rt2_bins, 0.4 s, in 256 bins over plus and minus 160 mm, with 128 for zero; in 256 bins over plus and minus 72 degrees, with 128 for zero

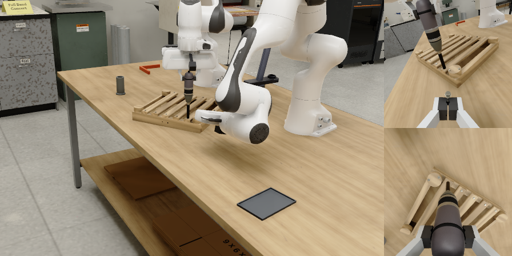R 481 154 218, 0 1 -100, 92 -40 0, 35. L 475 328 124, -10 -99 -13, -97 13 -23, 2. Camera 1286 1488 658, -49 -79 -38, -86 52 3

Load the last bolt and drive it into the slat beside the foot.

0 128 128 128 128 128 128 255 119 92 125 119 147 129 255
